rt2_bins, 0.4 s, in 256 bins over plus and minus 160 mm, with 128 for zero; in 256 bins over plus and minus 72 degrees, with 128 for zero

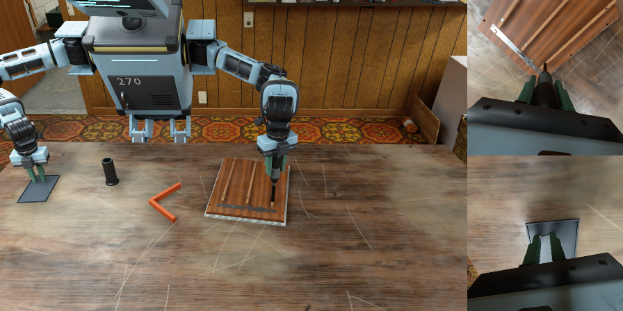R 451 -337 776, 0 0 -100, -20 98 0, 19. L 586 504 921, 0 0 -100, -42 91 0, 36. Base. Camera 1488 387 1587, -83 -1 -56, -1 100 0

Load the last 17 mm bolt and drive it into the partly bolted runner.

0 128 128 127 128 128 128 175 127 126 130 128 128 128 255 128 128 128
